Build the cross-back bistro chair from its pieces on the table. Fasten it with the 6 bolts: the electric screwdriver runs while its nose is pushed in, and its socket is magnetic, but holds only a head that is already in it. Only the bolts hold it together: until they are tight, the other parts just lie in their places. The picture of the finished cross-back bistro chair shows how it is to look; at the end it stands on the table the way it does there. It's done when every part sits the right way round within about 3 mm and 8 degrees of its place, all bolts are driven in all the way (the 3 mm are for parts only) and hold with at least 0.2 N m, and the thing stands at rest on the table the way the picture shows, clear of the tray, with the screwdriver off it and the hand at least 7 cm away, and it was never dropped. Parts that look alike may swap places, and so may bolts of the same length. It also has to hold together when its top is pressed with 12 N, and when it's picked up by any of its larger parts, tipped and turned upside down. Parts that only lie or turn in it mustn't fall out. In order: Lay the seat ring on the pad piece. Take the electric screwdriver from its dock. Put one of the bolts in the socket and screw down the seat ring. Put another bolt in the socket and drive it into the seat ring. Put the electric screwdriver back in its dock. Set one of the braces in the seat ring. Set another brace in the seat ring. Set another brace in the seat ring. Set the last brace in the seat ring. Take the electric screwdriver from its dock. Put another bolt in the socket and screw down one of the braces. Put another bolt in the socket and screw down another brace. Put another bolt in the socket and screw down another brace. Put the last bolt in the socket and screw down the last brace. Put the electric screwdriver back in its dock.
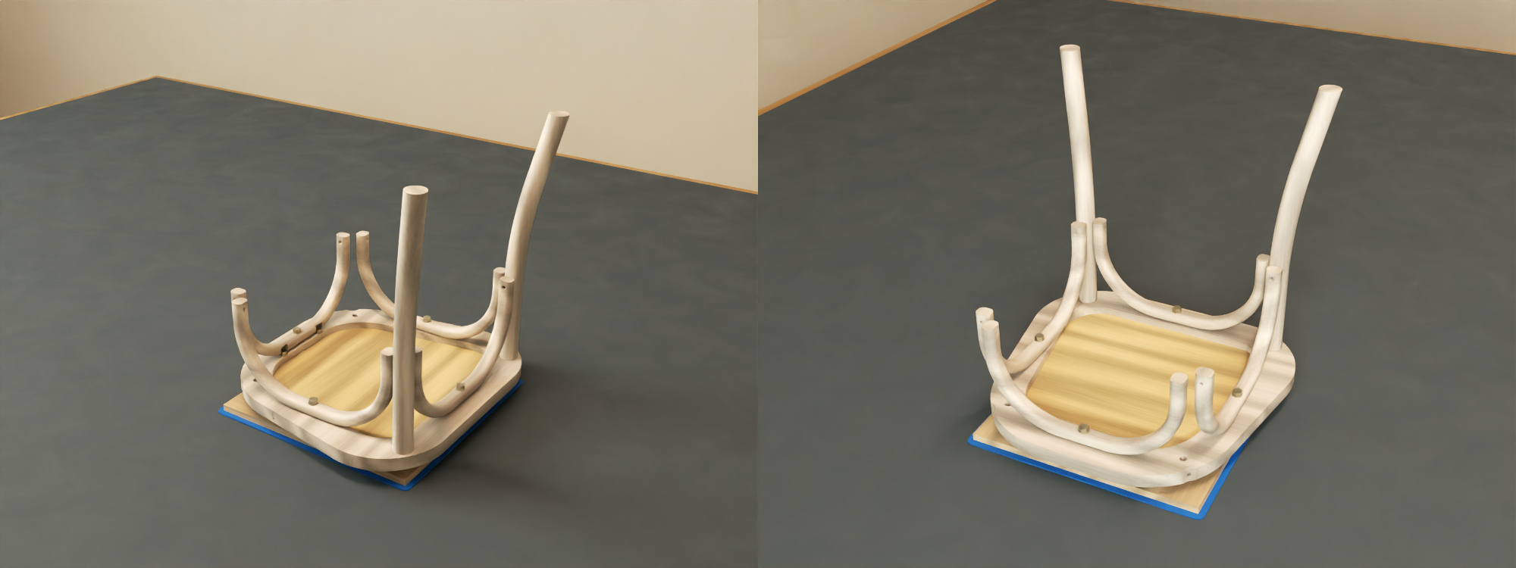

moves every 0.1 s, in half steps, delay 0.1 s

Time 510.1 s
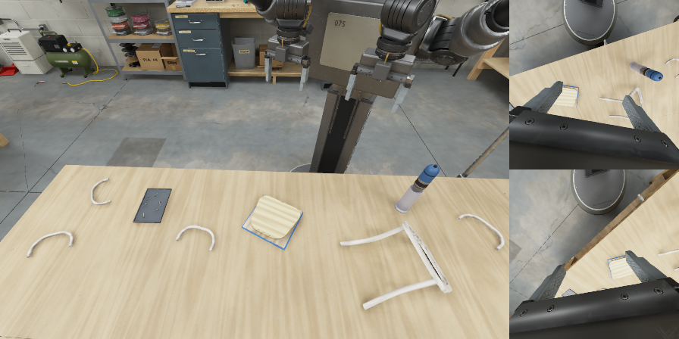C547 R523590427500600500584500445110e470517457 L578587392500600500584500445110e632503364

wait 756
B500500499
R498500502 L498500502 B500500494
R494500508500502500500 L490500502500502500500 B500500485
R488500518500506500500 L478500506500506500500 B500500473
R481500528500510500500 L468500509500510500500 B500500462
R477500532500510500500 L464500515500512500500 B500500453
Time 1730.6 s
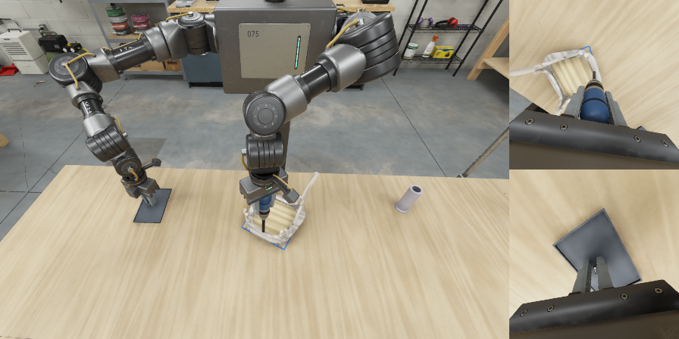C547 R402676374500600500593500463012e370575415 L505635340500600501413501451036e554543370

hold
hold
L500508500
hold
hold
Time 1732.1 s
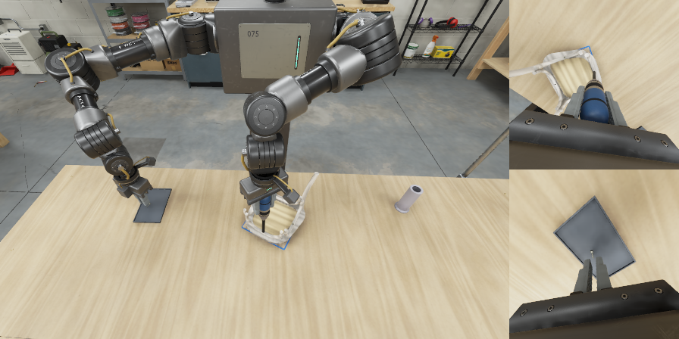C547 R400669369501600500590499457009e370572414 L505635340500600501413500451036e555544369

hold
hold
hold
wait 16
L500490498
L500452496
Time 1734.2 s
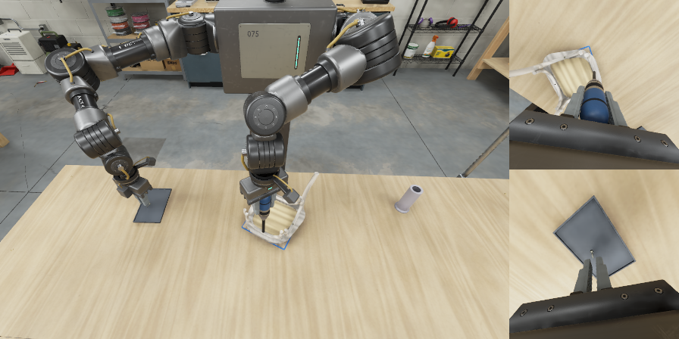C547 R400669369501600500590499457009e370572414 L505635340500600501413500451036e555543370

L500434496
L500446498
hold
hold
L500500500
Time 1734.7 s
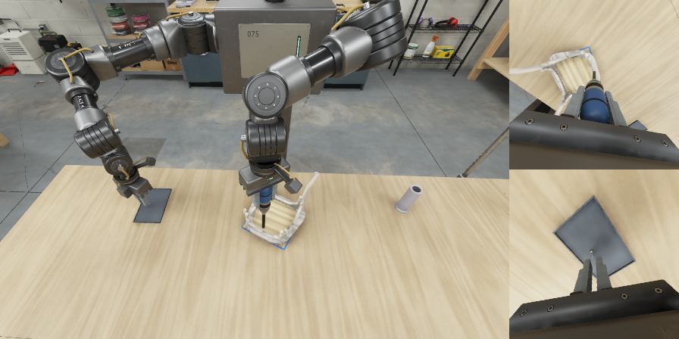C547 R400669369501600500590499457009e370572414 L505626340500600501412500452036e555538371

hold
hold
hold
R500500502
hold
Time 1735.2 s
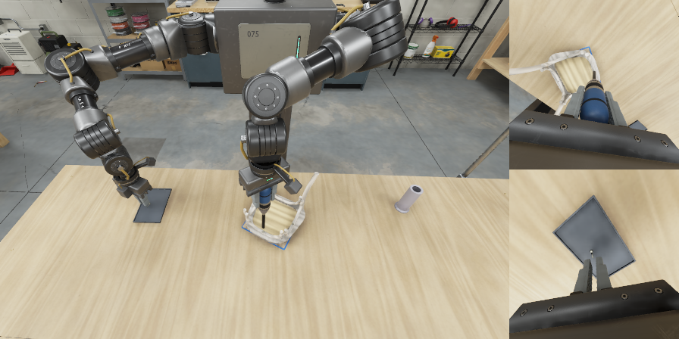C547 R400669369501600500590499457009e370572414 L505626340500600501412500452036e555538371

hold
hold
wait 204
R500502500
R500508500500504500500
R500518502500508500500
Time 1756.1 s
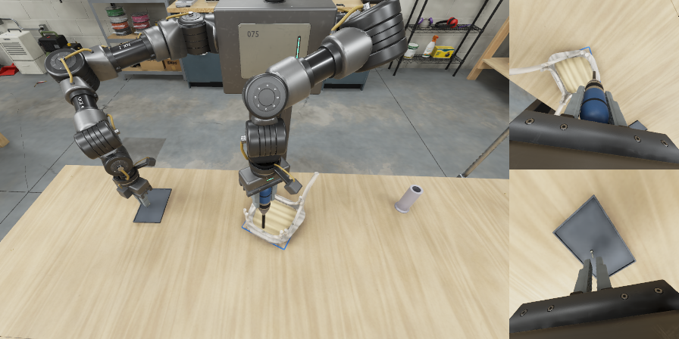C547 R400670369501600500590499456009e370572414 L505626340500600501412500452036e555538371

R498526504500510500500
R498526504500510502500
R498520502
R500514500500504500500
R500510500
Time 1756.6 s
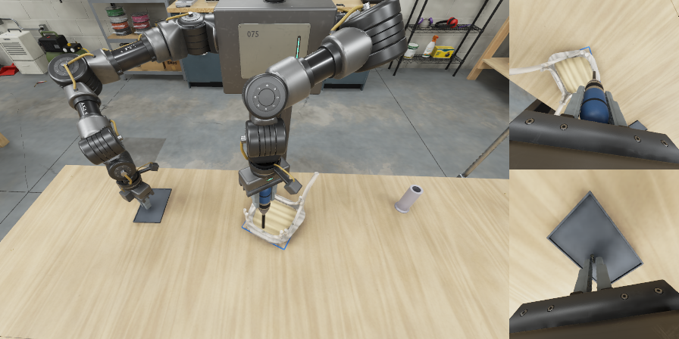C547 R399675369500600500587500450009e371575413 L505626340500600501412500452036e555538371

R500506500
hold
hold
R500500502500500500491
hold
hold
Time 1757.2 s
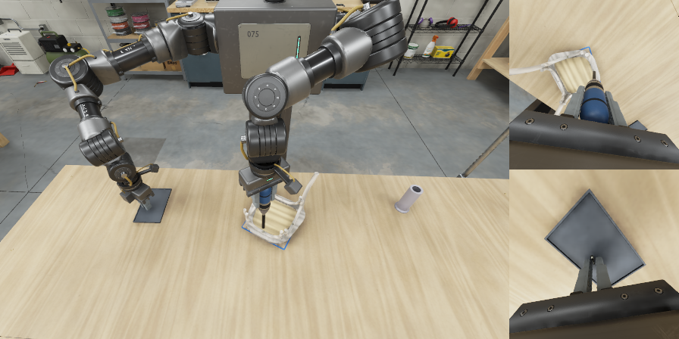C547 R399676369500600500587500450004e371576413 L505626340500600501412500452036e555538371

hold
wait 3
R502498500
hold
R502486498
R502472500e496480500
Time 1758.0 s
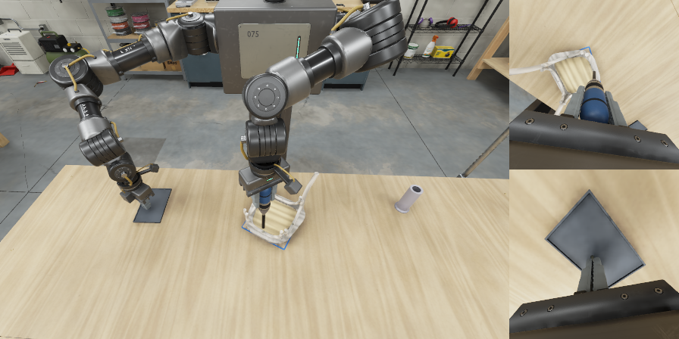C547 R400676369500600500587500450001e371575413 L505626340500600501412500452036e555538371

R502464500 Le500494502
R500468502
R500478500
hold
R500498500
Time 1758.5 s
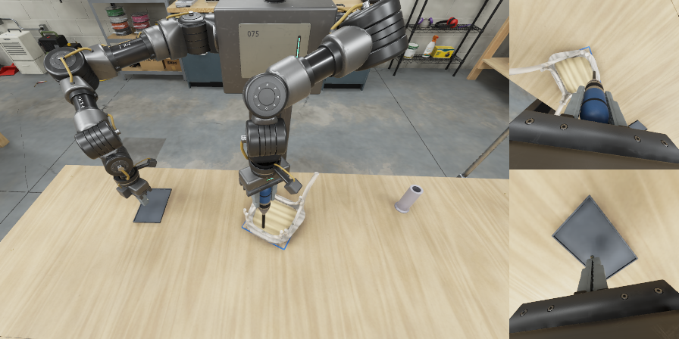C547 R400670369500600500587500450001e370571414 L505626340500600501412500452036e555537371

hold
hold
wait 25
R502498500500498500500 L500496504
R506494500498492498500 L498490512500502500500
R514488498494482496500 L496482522500506500500
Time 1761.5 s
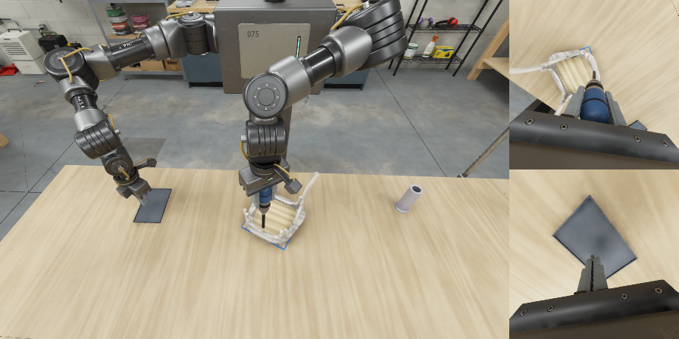C547 R400669369501600500588499452001e370571414 L504626340500600501412500452036e555537371

R528486497488462490500 L489468540500512500500
R544486495482442486500 L483452558500516500500
R558486497476428484500 L481438574500522500500
R566484497472420485500 L480432578500524502500
R570484495466416485500 L485434576500524502500
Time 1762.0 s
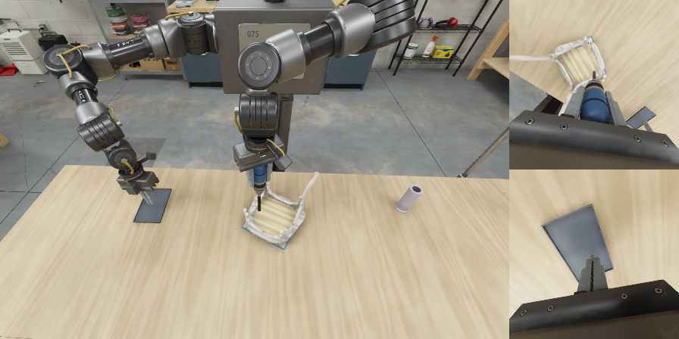C547 R411666368514598488599486498001e367571419 L501614354499600500406500465036e558527374

R572486493462412487500 L489444566502520500500
R572488493456412491500 L493458550502514500500
R572488493454416493500e490508524 L493472532502508500500
R574488493450418497500 L498486514500504500500
R574488493446420499500 L500494504
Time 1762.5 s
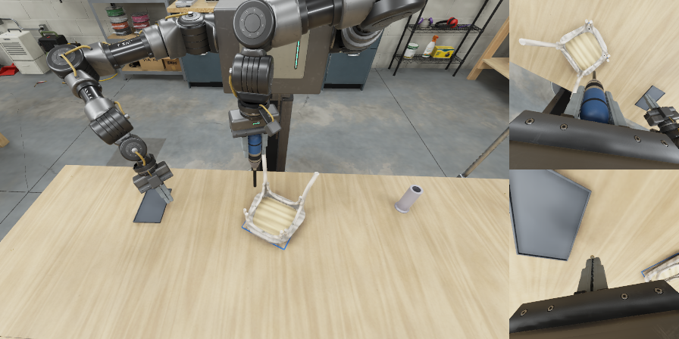C547 R428663366535589472572493569001e364573425 L499605365499600501403499476036e558520377

R572488495444424503500
R568486495442428505500
R568484495438430507500
R570484495434432509500e500522506
R572482497428434511500
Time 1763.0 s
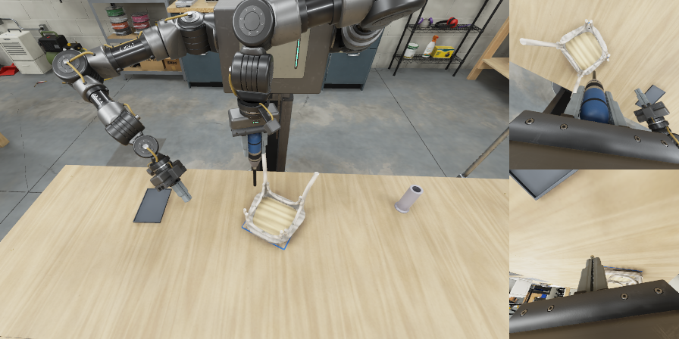C547 R445660365553574458519537591001e364579427 L499605365499600501403499476036e558520377

R572482497426438515500
R568486497422442516500
R566486495422446518500
R566488495422450520500e518544484
R568486495422456520500
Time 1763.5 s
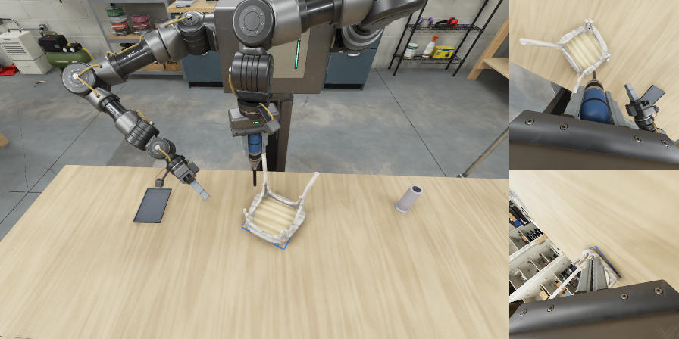C547 R462656364568551448474584548001e367588426 L499605365499600501403499476036e558520377

R568486495420462522500
R570484497416464524500
R570484497411468526500e538560477
R572484497407472528500
R572484497407480528500
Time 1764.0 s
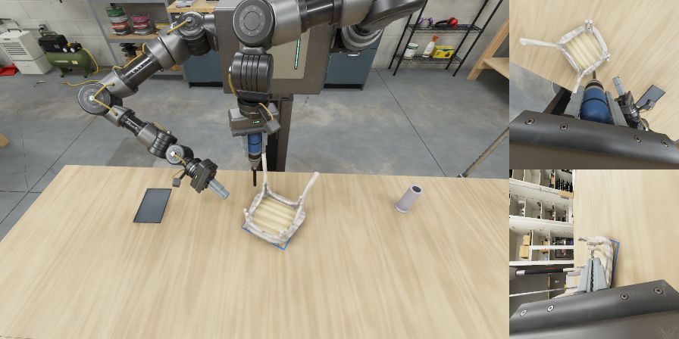C547 R479652363577526441451583473001e375601421 L499605365499600501403499476036e558520377

R568484495409484528500e552566477
R564484497411488528500
R560484497413494528500
R558484499417498526500
R552486499426502525500e556546481
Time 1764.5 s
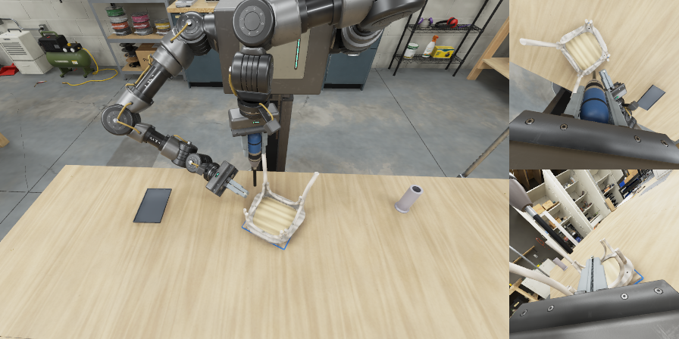C547 R495648362579499439442530424001e388617416 L499605365499600501403499476036e558520377

R540488499442502519500
R526494499462502511500
R512496500482502506500
R504498500
hold
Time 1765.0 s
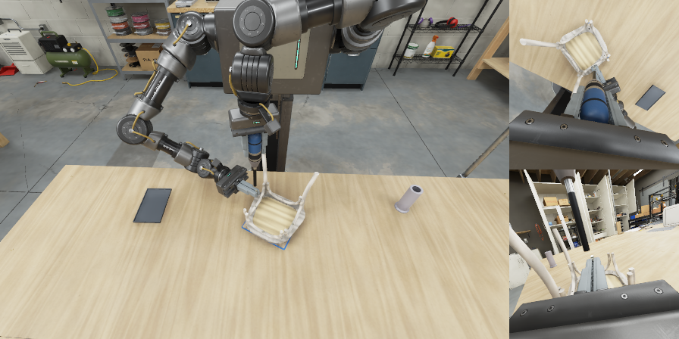C547 R501647362579488439439500421001e395622414 L499605365499600501403499476036e558520377

hold
hold
hold
hold
R500500502
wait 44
R500498502
R496492506
R494488510500500502500
R494488510
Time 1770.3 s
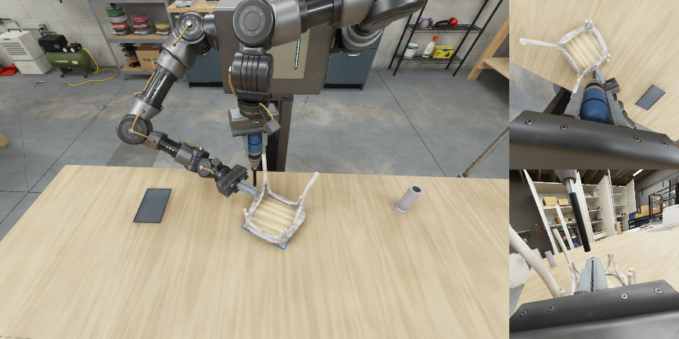C547 R500646362579488439439501421001e394621414 L499605365499600501403499476036e558520377

R496490510
R498488506
R500486504
R500488500
R502494498
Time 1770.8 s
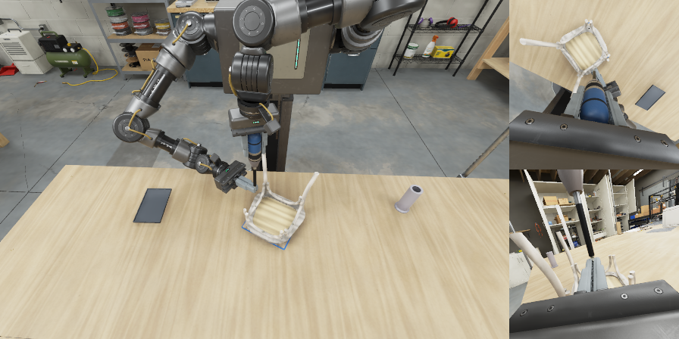C547 R500643364579489439439500421001e392619414 L499605365499600501403499476036e558520377

R504496498
R506496498502498502500
R504498500506498508500
R500498500510500512500
R498498504514500516500
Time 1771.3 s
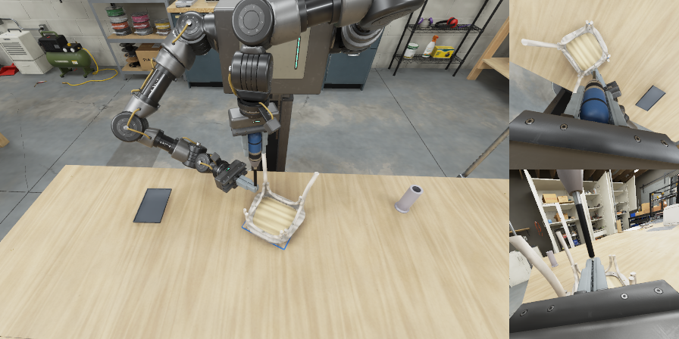C547 R500643363579494440439500420002e391617413 L499605365500600500403500476036e558520377

R498498504516500520500
R498498504516500520500
R498498502512500516500
R498498502
R498498502502498502500
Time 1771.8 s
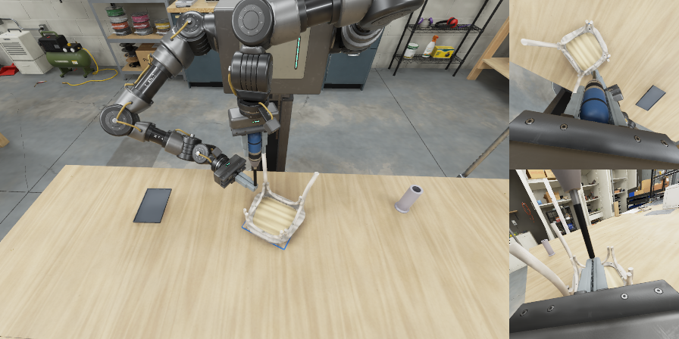C547 R499643364579513439439500421002e387610411 L499605365500600501403500476036e558520377

hold
hold
hold
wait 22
L500500500500506500500
R500496500 L500500500500518500500
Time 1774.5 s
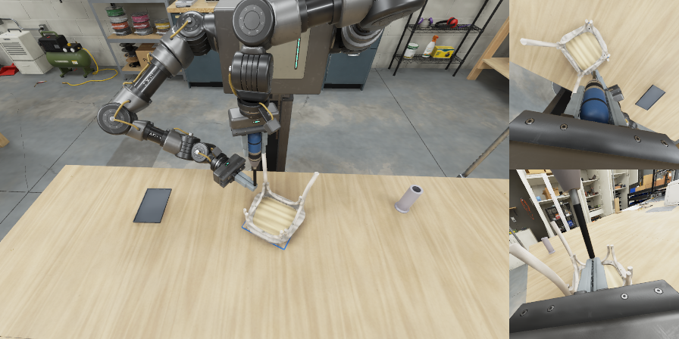C547 R499643364579514440440501420002e387609411 L499605365499600501403500476036e558520377

L500500502500530500500
L502500502500536500500
R500496500 L502500502500540500500e498486508
L502500500500540500500
L500500500500542500500
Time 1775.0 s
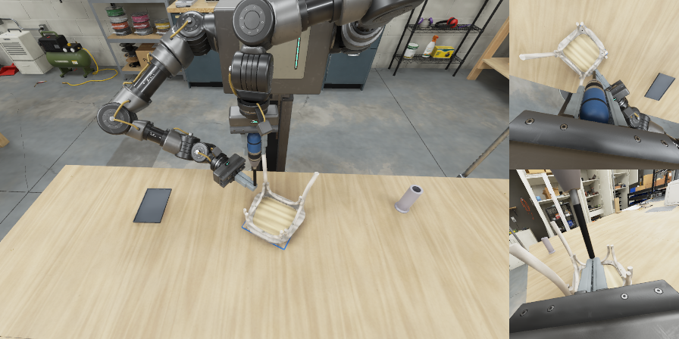C547 R499643364579514440440501420001e387609411 L499605365499600501400499503036e558518379

L500502502500540500500
L500502502498540500500
L502500502498540500500
L502498500500542500500
L502498500500542500500
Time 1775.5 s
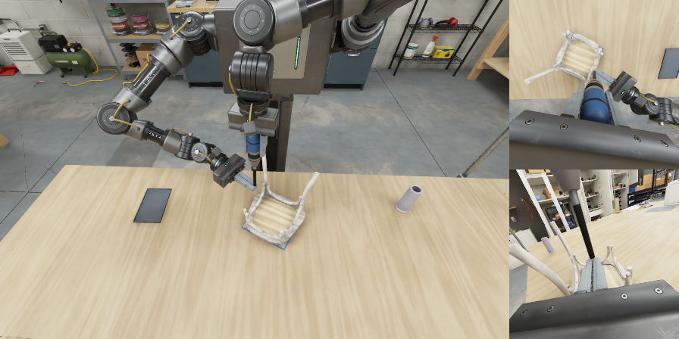C547 R499643364579514440440501420001e387609411 L499605365499600500407499536036e558516380

L502500500500540500500
L500500502500540500500
L500500500500540500500
L502500500500542500500
L502500500500542500500
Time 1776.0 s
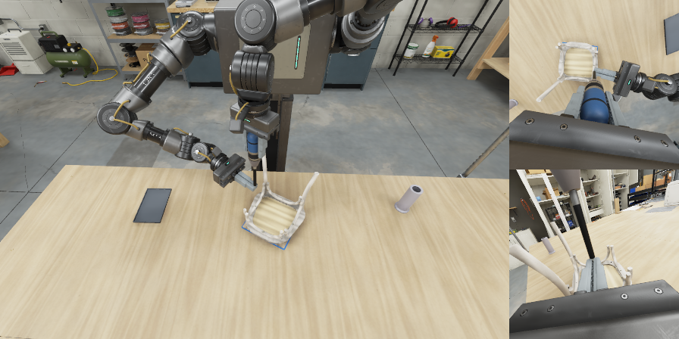C547 R499643364579514440440501420001e387609411 L499605365500600501425499566036e557514381

L502498500498540500500
L500500502498528498500
L500500502500506498500
L500500502500486500500
L502500500500474500500e502502498
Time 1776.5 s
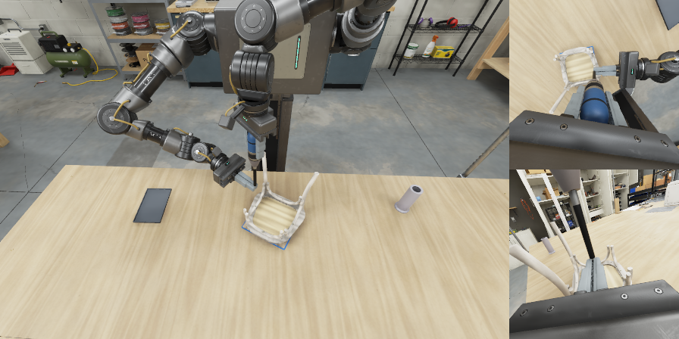C547 R499643364579514440440501420001e387609411 L499605365500600500440500580036e557513382

L502500500500476500500
hold
hold
L500500502
hold
